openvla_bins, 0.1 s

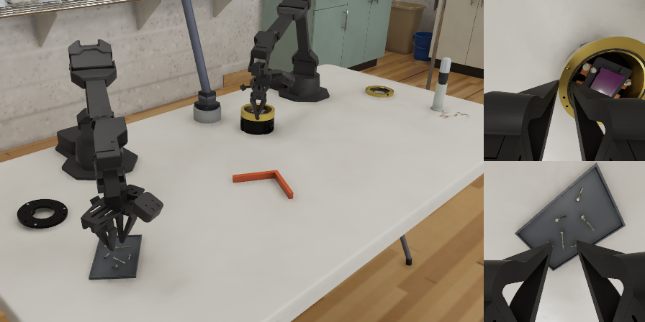R -264 174 1094, -3 88 47, 48 -40 78, 30. L 53 -159 1706, -3 89 45, 4 -45 89, 14. Camera 703, 2 -89 -45

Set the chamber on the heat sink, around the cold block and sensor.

128 128 128 128 128 128 119 128 128 128 128 128 128 39
